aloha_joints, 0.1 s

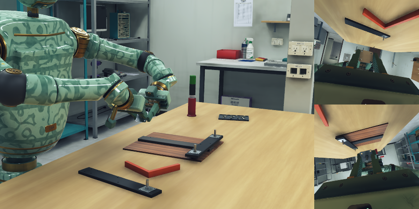R joints 86 32 -88 99 124 -41 146, 483 51 182, -3 85 -52, -100 -4 0, 26. L joints 76 53 -81 107 134 -47 -48, 482 79 167, 3 -87 -49, 100 4 0, 37. Torso joints 271. Base. Camera 1165 -1198 502, -43 88 -20, 89 45 2
[1.329, 0.917, -1.409, 1.859, 2.346, -0.820, -0.836, 0.34, 1.494, 0.553, -1.544, 1.734, 2.166, -0.722, 2.555, 0.24, 0.271, 0.000, 0.000, 0.000]

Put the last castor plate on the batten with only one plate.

[1.329, 0.918, -1.409, 1.860, 2.347, -0.820, -0.836, 0.00, 1.506, 0.553, -1.559, 1.742, 2.149, -0.711, 2.579, 0.00, 0.271, 0.000, 0.000, 0.000]
